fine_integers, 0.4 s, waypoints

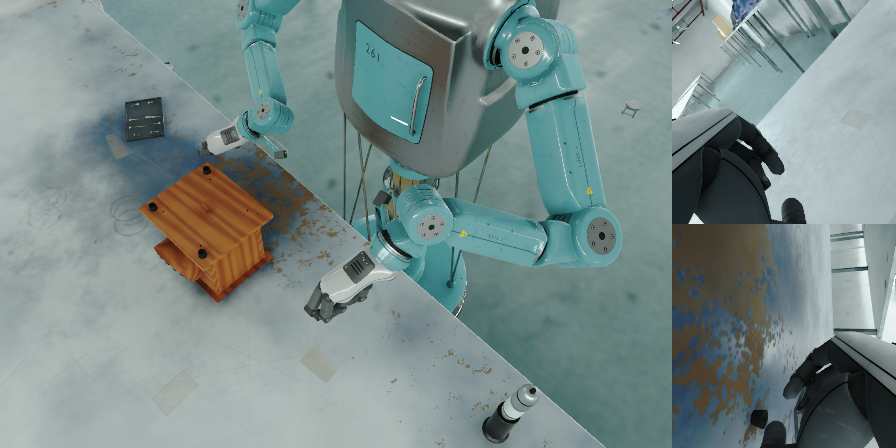R 350 -340 26, -14 -65 -75, 97 -25 4, 15, tips 17 26 106, 17 68 108, 6 44 74. L 513 271 237, 16 -3 -99, -97 17 -16, 15, tips 17 -26 106, 18 -68 108, 6 -44 74. Base. Camera 802 579 1042, -40 -44 -80, -74 67 1
34988,-33963,2641,20475,15560,-7332,1467,1742,2609,10640,1747,6791,10820,624,4361,7408,51343,27119,23730,-19560,23157,-1866,1546,1690,-2556,10637,1760,-6829,10783,648,-4374,7437,0,0,0

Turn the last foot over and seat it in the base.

34705,-35922,-59,20481,15569,-7329,1441,1724,2641,10645,1747,6691,10721,625,4362,7420,51339,27113,23730,-19558,23155,-1871,1592,1697,-2567,10638,1757,-6762,10777,650,-4375,7439,0,0,0
